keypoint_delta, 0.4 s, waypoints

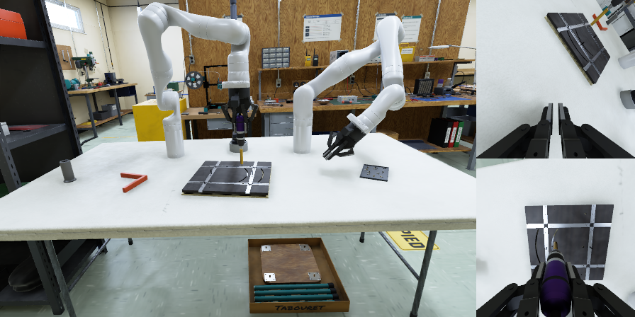R 0 204 942, 0 100 0, -98 0 18, 31. L 350 345 999, -73 69 0, -51 -54 67, 8. Camera 430, -1 33 94, 100 4 0

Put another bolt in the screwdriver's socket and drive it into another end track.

R434503470490501501510501497 L531479494541541491565543509
